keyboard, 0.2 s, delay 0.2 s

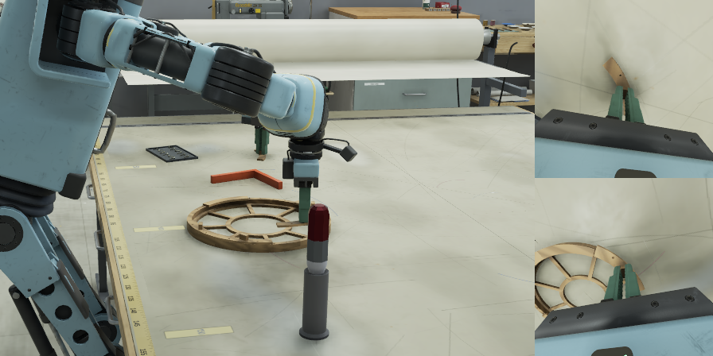R 85 544 1623, 1 100 0, -2 0 -100, 7. L -3 603 2370, -1 100 0, 90 1 -43, 7. Base. Camera 620, 1 28 96, 100 -2 0

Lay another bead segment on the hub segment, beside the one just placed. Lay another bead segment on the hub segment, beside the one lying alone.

R> a1 f9 w2 x7 L> x7
